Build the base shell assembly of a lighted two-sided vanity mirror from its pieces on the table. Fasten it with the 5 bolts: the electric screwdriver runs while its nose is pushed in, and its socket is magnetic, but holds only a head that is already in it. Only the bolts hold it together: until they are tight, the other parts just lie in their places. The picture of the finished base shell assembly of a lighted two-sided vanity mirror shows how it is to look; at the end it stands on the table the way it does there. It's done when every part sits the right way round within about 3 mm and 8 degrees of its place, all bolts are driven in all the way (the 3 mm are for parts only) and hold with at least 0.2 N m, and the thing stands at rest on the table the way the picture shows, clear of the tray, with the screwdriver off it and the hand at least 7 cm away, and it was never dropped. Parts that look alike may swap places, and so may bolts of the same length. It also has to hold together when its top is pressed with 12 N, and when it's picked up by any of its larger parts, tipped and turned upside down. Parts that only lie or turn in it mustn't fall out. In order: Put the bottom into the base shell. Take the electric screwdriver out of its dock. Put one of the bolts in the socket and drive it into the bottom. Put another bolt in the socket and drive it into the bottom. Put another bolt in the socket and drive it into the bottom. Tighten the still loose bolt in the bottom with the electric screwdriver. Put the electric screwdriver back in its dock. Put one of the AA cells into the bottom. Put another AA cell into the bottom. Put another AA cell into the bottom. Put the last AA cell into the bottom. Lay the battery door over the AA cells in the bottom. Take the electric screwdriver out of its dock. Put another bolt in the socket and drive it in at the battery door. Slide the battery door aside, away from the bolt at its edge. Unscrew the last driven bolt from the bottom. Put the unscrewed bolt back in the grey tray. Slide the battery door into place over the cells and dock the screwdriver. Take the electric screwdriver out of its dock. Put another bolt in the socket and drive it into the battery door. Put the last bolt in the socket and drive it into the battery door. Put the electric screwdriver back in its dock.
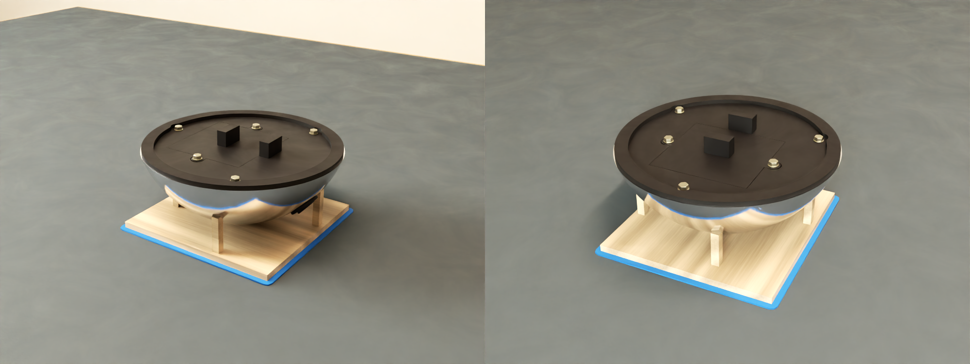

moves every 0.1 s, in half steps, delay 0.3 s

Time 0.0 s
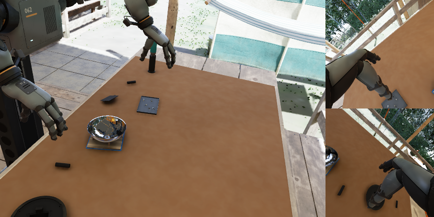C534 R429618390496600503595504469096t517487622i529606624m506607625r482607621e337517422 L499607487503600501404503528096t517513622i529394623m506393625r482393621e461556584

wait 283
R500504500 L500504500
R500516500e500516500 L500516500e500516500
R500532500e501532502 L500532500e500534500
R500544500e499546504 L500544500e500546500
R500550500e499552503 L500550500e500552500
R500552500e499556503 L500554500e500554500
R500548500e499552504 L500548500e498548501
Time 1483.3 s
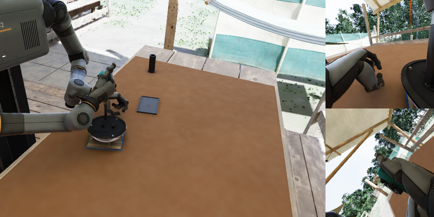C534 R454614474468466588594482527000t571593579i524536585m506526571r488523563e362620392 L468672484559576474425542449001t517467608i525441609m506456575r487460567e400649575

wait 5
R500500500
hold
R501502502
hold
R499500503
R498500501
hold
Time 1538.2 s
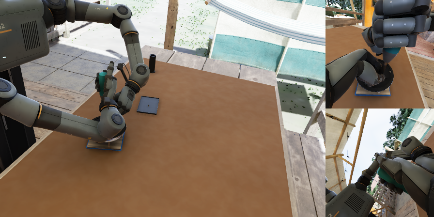C534 R446615470417465544552482584000t571593579i524536585m506526571r488523563e388611407 L455655464430568477471502596003t517466623i524445625m506446624r486457556e456589569

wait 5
Lm500514492
R501500502499508498500
R502500506499522498500
R503500509497532499500
R505500509497536499500e459500464
R505500509500536500500
R505500509500538500500
R506500511497538499500
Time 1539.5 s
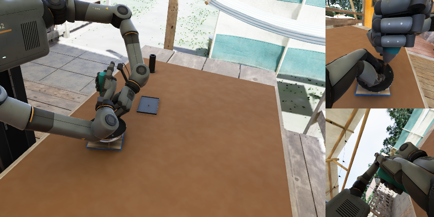C534 R448615471425466557565482574000t571593579i524536585m506526571r488523563e384611402 L455655464430568477471502596003t516466623i524445625m506446624r486457556e456589569

R508500510497536499500
R507500508498536501500
R509500507500538500500
R509500507500538500500
R509500507500536500500
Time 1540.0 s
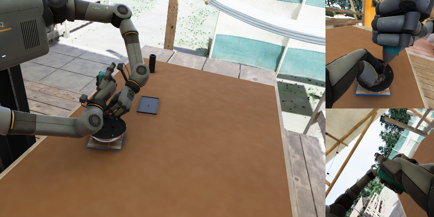C534 R451615474448466579586483549000t571593579i524536585m506526571r488523563e372614394 L455655464430568477471502596003t516466623i524446624m506446624r486457556e456588569

R508500506500536500500
R504498499498504501500t495502501 L497500499500500500500t503483494i499510496m500506498
Rt496501501m500501493
L495498498
Lt503484493m500507497
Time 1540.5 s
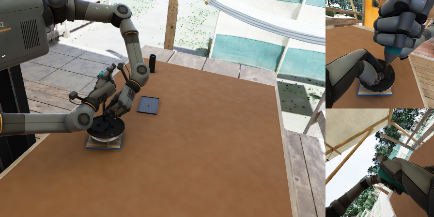C534 R453615475466466588594483529000t570594578i524536585m506526571r488522564e363620392 L455654464430568477471502596000t517459621i524448624m506454620r486457556e455588569

Lt503483493i499511496
hold
hold
Li499512495m500507496
hold
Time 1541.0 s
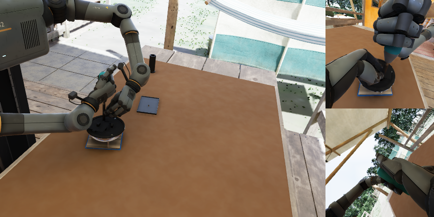C534 R454615474468466588595483528000t568595578i524536585m506526571r488522564e362620392 L455654464430568478471502596000t517459621i524448624m506454622r486457556e455588569

Lt503482493
hold
hold
Li499512495m500508496
hold
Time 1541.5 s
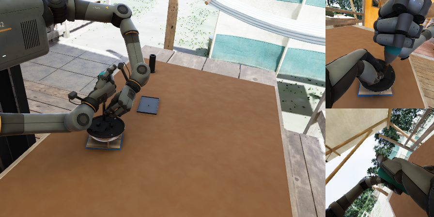C534 R454615474468466588595483528000t568595578i524536585m506526571r488522564e362620392 L455654464430568478471502596000t517459622i524448624m506454622r486457556e456588569

hold
Li499513495
hold
Lt503481492
Lm500508496
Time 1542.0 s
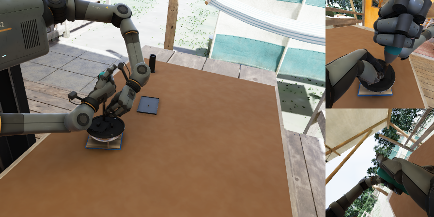C534 R454615474468466588595483528000t568595578i524536585m506526571r488522564e362620392 L455654464430568478471502596000t517459622i524448625m506455622r486457556e456588569

hold
hold
hold
hold
hold
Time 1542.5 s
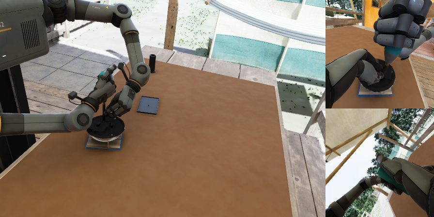C534 R454615474468466588595483528000t568595578i524536585m506526571r488522564e362620392 L455654464430568478471502596000t517459622i524448625m506455623r486457556e456588569

hold
hold
hold
hold
hold
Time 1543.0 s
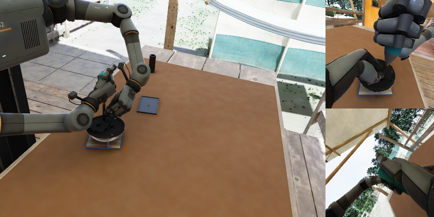C534 R454615474468466588595483528000t568595578i524536585m506526571r488522564e362620392 L455654464430568478471502596000t517459622i524448625m506455623r486457556e456588569

hold
hold
hold
hold
hold
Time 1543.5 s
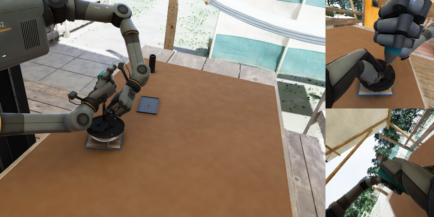C534 R454615474468466588595483528000t568595578i524536585m506526571r488522564e362620392 L455654464430568478471502596000t517459622i524448625m506455623r486457556e456588569

hold
hold
hold
hold
hold
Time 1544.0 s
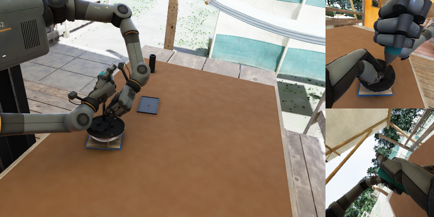C534 R454615474468466588595483528000t568595578i524536585m506526571r488522564e362620392 L455654464430568478471502596000t517459622i524448625m506455623r486457556e456588569

hold
hold
hold
hold
hold
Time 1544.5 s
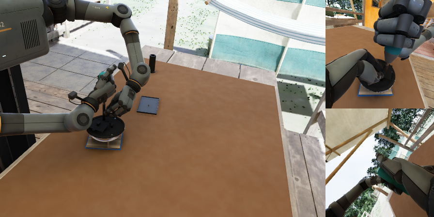C534 R454615474468466588595483528000t568595578i524536585m506526571r488522564e362620392 L455654464430568478471502596000t517459622i524448625m506455623r486457556e456588569

hold
hold
hold
hold
hold
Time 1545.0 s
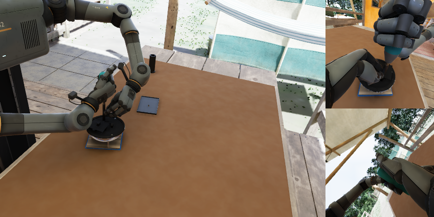C534 R454615474468466588595483528000t568595578i524536585m506526571r488522564e362620392 L455654464430568478471502596000t517459622i524448625m506455623r486457556e456588569

hold
hold
hold
hold
hold
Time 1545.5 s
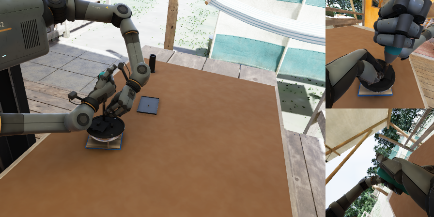C534 R454615474468466588595483528000t568595578i524536585m506526571r488522564e362620392 L455654464430568478471502596000t517459622i524448625m506455623r486457556e456588569

hold
hold
hold
hold
hold
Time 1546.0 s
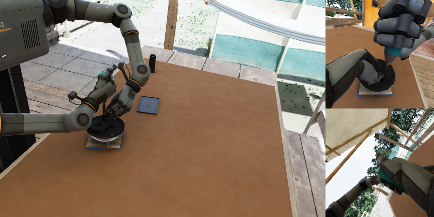C534 R454615474468466588595483528000t568595578i524536585m506526571r488522564e362620392 L455654464430568478471502596000t517459622i524448625m506455623r486457556e456588569

hold
hold
hold
hold
hold
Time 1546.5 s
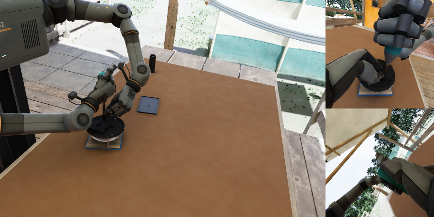C534 R454615474468466588595483528000t568595578i524536585m506526571r488522564e362620392 L455654464430568478471502596000t517459622i524448625m506455623r486457556e456588569

hold
hold
hold
hold
hold
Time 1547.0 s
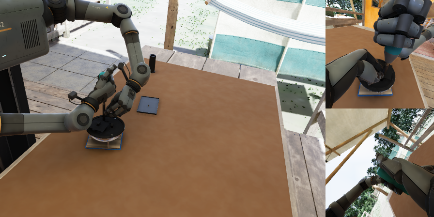C534 R454615474468466588595483528000t568595578i524536585m506526571r488522564e362620392 L455654464430568478471502596000t517459622i524448625m506455623r486457556e456588569

hold
hold
hold
hold
hold
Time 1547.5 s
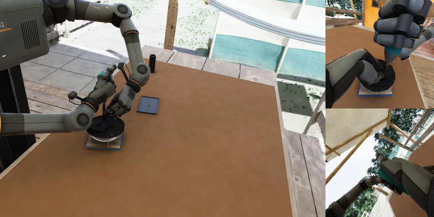C534 R454615474468466588595483528000t568595578i524536585m506526571r488522564e362620392 L455654464430568478471502596000t517459622i524448625m506455623r486457556e456588569

hold
hold
hold
hold
hold
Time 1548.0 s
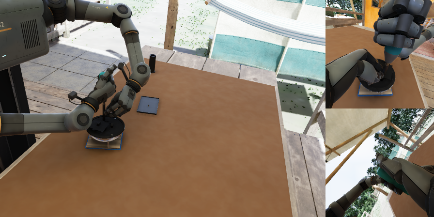C534 R454615474468466588595483528000t568595578i524536585m506526571r488522564e362620392 L455654464430568478471502596000t517459622i524448625m506455623r486457556e456588569

hold
hold
hold
hold
hold
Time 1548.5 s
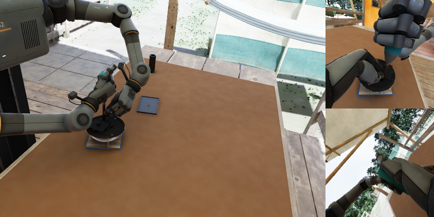C534 R454615474468466588595483528000t568595578i524536585m506526571r488522564e362620392 L455654464430568478471502596000t517459622i524448625m506455623r486457556e456588569

hold
hold
hold
hold
hold
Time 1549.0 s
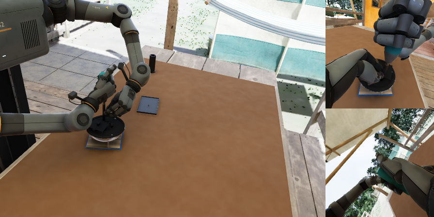C534 R454615474468466588595483528000t568595578i524536585m506526571r488522564e362620392 L455654464430568478471502596000t517459622i524448625m506455623r486457556e456588569

hold
hold
hold
hold
hold
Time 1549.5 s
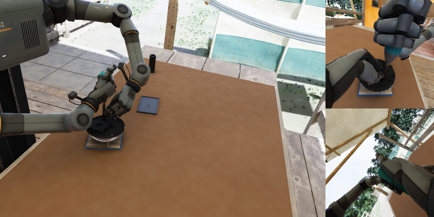C534 R454615474468466588595483528000t568595578i524536585m506526571r488522564e362620392 L455654464430568478471502596000t517459622i524448625m506455623r486457556e456588569

hold
hold
hold
hold
hold
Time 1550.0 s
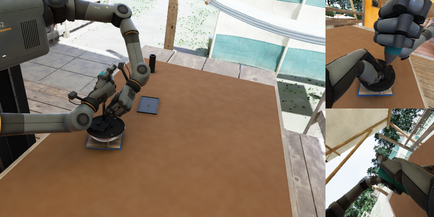C534 R454615474468466588595483528000t568595578i524536585m506526571r488522564e362620392 L455654464430568478471502596000t517459622i524448625m506455623r486457556e456588569

hold
hold
hold
hold
hold
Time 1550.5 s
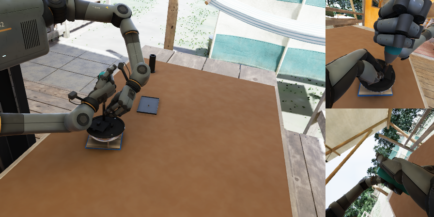C534 R454615474468466588595483528000t568595578i524536585m506526571r488522564e362620392 L455654464430568478471502596000t517459622i524448625m506455623r486457556e456588569

hold
hold
hold
hold
hold
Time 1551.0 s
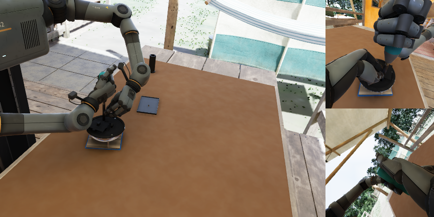C534 R454615474468466588595483528000t568595578i524536585m506526571r488522564e362620392 L455654464430568478471502596000t517459622i524448625m506455623r486457556e456588569

hold
hold
hold
hold
hold
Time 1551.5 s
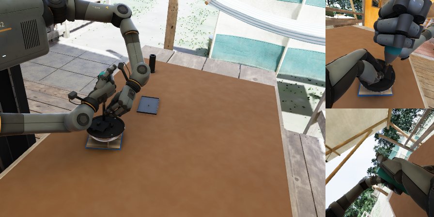C534 R454615474468466588595483528000t568595578i524536585m506526571r488522564e362620392 L455654464430568478471502596000t517459622i524448625m506455623r486457556e456588569

hold
hold
hold
hold
hold
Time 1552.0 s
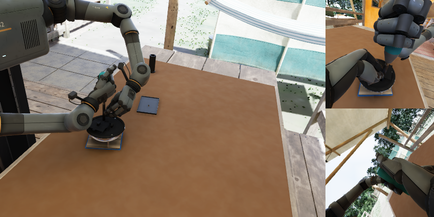C534 R454615474468466588595483528000t568595578i524536585m506526571r488522564e362620392 L455654464430568478471502596000t517459622i524448625m506455623r486457556e456588569

hold
hold
hold
hold
hold
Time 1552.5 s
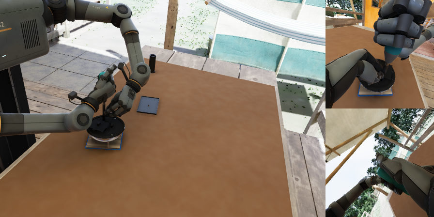C534 R454615474468466588595483528000t568595578i524536585m506526571r488522564e362620392 L455654464430568478471502596000t517459622i524448625m506455623r486457556e456588569

hold
hold
hold
hold
hold
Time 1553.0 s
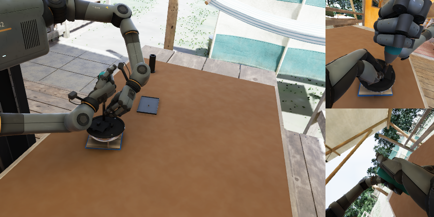C534 R454615474468466588595483528000t568595578i524536585m506526571r488522564e362620392 L455654464430568478471502596000t517459622i524448625m506455623r486457556e456588569

hold
hold
hold
hold
hold
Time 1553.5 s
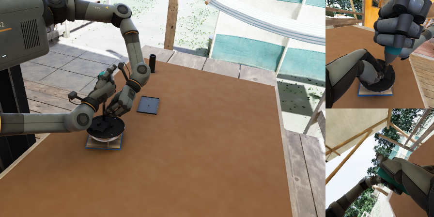C534 R454615474468466588595483528000t568595578i524536585m506526571r488522564e362620392 L455654464430568478471502596000t517459622i524448625m506455623r486457556e456588569

hold
hold
hold
hold
hold
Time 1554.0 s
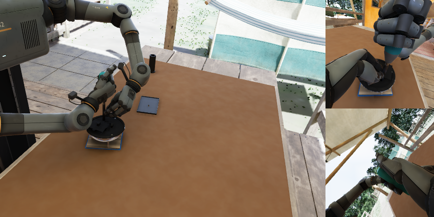C534 R454615474468466588595483528000t568595578i524536585m506526571r488522564e362620392 L455654464430568478471502596000t517459622i524448625m506455623r486457556e456588569

hold
hold
hold
hold
hold
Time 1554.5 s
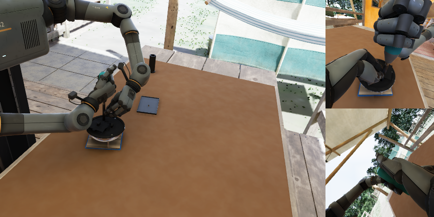C534 R454615474468466588595483528000t568595578i524536585m506526571r488522564e362620392 L455654464430568478471502596000t517459622i524448625m506455623r486457556e456588569

hold
hold
hold
hold
hold
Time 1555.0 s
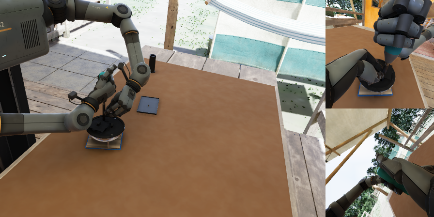C534 R454615474468466588595483528000t568595578i524536585m506526571r488522564e362620392 L455654464430568478471502596000t517459622i524448625m506455623r486457556e456588569

hold
hold
hold
hold
hold
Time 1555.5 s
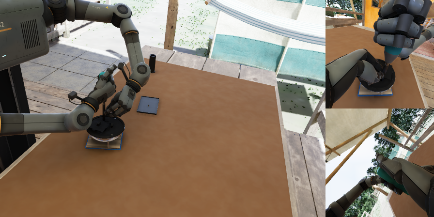C534 R454615474468466588595483528000t568595578i524536585m506526571r488522564e362620392 L455654464430568478471502596000t517459622i524448625m506455623r486457556e456588569

hold
hold
hold
hold
hold
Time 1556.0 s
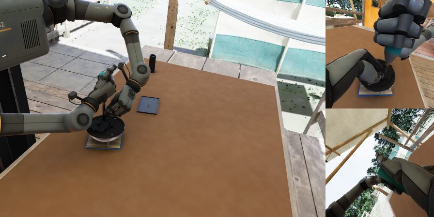C534 R454615474468466588595483528000t568595578i524536585m506526571r488522564e362620392 L455654464430568478471502596000t517459622i524448625m506455623r486457556e456588569

hold
hold
hold
hold
hold
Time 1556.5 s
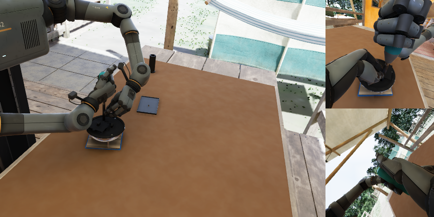C534 R454615474468466588595483528000t568595578i524536585m506526571r488522564e362620392 L455654464430568478471502596000t517459622i524448625m506455623r486457556e456588569

hold
hold
hold
hold
hold
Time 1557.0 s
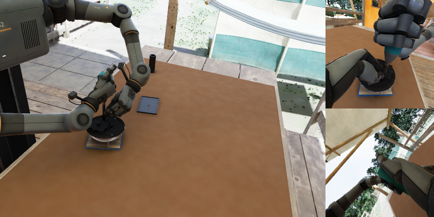C534 R454615474468466588595483528000t568595578i524536585m506526571r488522564e362620392 L455654464430568478471502596000t517459622i524448625m506455623r486457556e456588569

hold
Lt502486495i499510496m500506497
Lt500496499i500503499m500502499
Lt500501500i500499500m500499500
Lt500502500i500499500m500499500
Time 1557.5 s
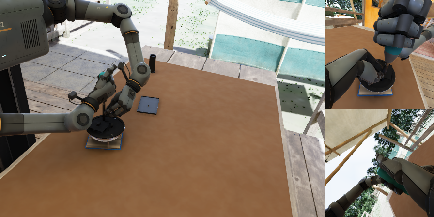C534 R454615474468466588595483528000t568595578i524536585m506526571r488522564e362620392 L455654464430568478471502596000t517459622i524448625m506455623r486457556e456588569

Lt500502500i500498500m500498500
Lt500502500i500498500m500498500
Lt500505500i501490501m500491501r500501502
Lt500514500i501485500m500481503r500501505
Lt501517500i501487499m500479502r500501505
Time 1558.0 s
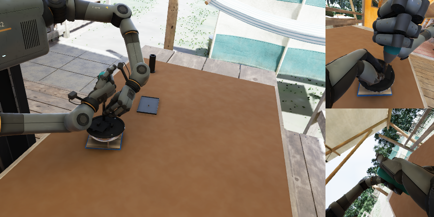C534 R454615474468466588595483528000t568595578i524536585m506526571r488522564e362620392 L455654465430568478471502596000t517462623i524445626m506454623r486457556e456588569

Lt500510501i500496499m500484501r500501505
Lt500501500m500495499r500501505
Lt500496500r500501505
Lt500498500i500499499m500499500
hold
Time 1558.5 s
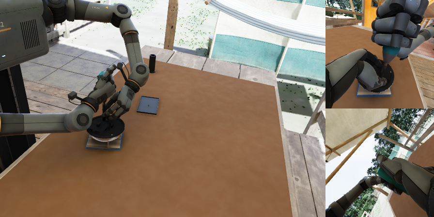C534 R453615474468466588595483528000t568595578i524536585m506526571r488522564e362620392 L454654464430568478471502596030t517478623i525431625m506432624r487459562e456588569

L502500499i500498500
L509498501t500501500
L516496503i500499500m500499500
L517496505
L517496505
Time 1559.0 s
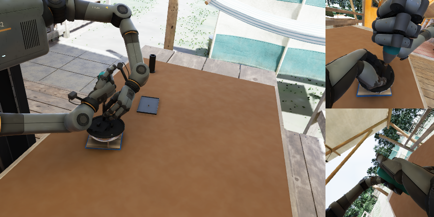C534 R453615474468466588595483528000t568595578i524536585m506526571r488522564e362620392 L455654464430568477471502596028t517476624i526431625m506431624r487460566e455588569

L524490506
L528486507
L530484506
L530484506
L530484506
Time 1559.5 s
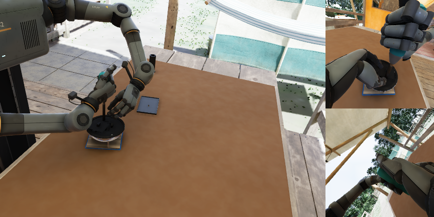C534 R454615474468466588595483528000t568595578i524536585m506526571r488522564e362620392 L460652466430568477471502596029t517476624i526430624m506430624r487460566e456587569

L525486506
L517492505
hold
hold
hold
